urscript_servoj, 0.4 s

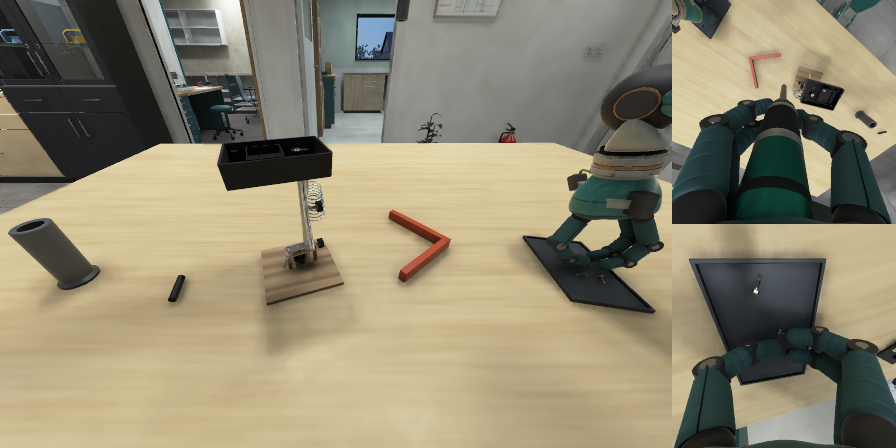R joints 51 60 -45 83 67 -96 127, 453 -406 13, -18 -17 -97, -14 -97 19, 6, tips 0 -12 130, 12 11 131, -12 11 131. L joints 126 26 -69 61 109 -106 8, 469 -56 423, 0 -1 -100, -51 86 0, 17, tips 0 17 144, 12 -19 146, -12 -16 146. Torso joints 467. Base. Head 0 35. Camera 196 0 273, 82 0 -58, 0 -100 0
servoj([0.8917, 1.0559, -0.7837, 1.4429, 1.1651, -1.6736, 2.2127]) # right
rq_move(243) # right
set_thumb([0.000, -0.012, 0.130]) # right
set_index([0.012, 0.011, 0.131]) # right
set_middle([-0.012, 0.011, 0.131]) # right
servoj([2.1949, 0.4497, -1.2093, 1.0706, 1.9079, -1.8508, 0.1351]) # left
rq_move(221) # left
set_thumb([0.000, 0.017, 0.144]) # left
set_index([0.012, -0.019, 0.146]) # left
set_middle([-0.012, -0.016, 0.146]) # left
set_torso([0.467])
set_base([0.000, 0.000, 0.0000])
set_head([0.0011, 0.6126])

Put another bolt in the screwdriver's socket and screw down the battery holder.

servoj([0.8874, 1.0435, -0.7894, 1.4235, 1.1545, -1.6588, 2.2049]) # right
set_thumb([0.000, -0.012, 0.129]) # right
set_middle([-0.012, 0.012, 0.131]) # right
servoj([2.1956, 0.4499, -1.2086, 1.0694, 1.9085, -1.8515, 0.1343]) # left
rq_move(251) # left
set_thumb([0.000, -0.007, 0.132]) # left
set_index([0.012, 0.004, 0.136]) # left
set_middle([-0.012, 0.000, 0.140]) # left
set_base([0.000, 0.000, 0.0001])
